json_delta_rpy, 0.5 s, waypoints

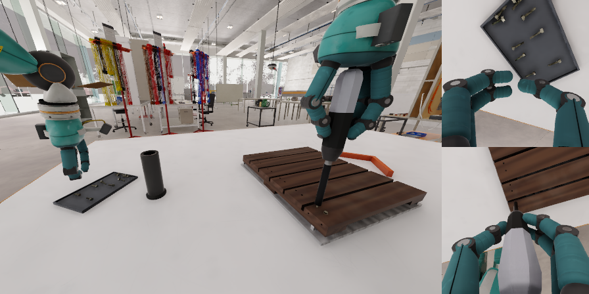R 405 -202 190, 0 -2 -100, 0 -100 2, 18, tips 0 -18 144, 12 18 146, -12 18 146. L 549 328 47, 5 11 -99, -86 -50 -10, 6, tips 0 12 129, 12 -11 131, -12 -11 130. Base. Head -4 20. Camera 194 -7 240, 94 -7 -34, -8 -100 0

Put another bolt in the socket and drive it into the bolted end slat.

{"right": {"position": {"x": -0.8, "y": -1.1, "z": -7.4}, "rotation": {"roll": 0.1, "pitch": 0.3, "yaw": 0.0}, "grip": 0.03, "thumb": {"thumb_x": 0.0, "thumb_y": 25.0, "thumb_z": -12.0}, "index": {"index_x": 0.0, "index_y": -20.0, "index_z": -7.9}, "middle": {"middle_x": 0.0, "middle_y": -19.9, "middle_z": -8.0}}, "left": {"position": {"x": 0.6, "y": -0.2, "z": 0.2}, "thumb": {"thumb_x": 0.0, "thumb_y": 0.4, "thumb_z": 0.1}, "index": {"index_x": 0.0, "index_y": -0.4, "index_z": 0.0}, "middle": {"middle_x": 0.0, "middle_y": -0.5, "middle_z": -0.1}}, "head": {"pan": 0.1, "tilt": 0.0}}
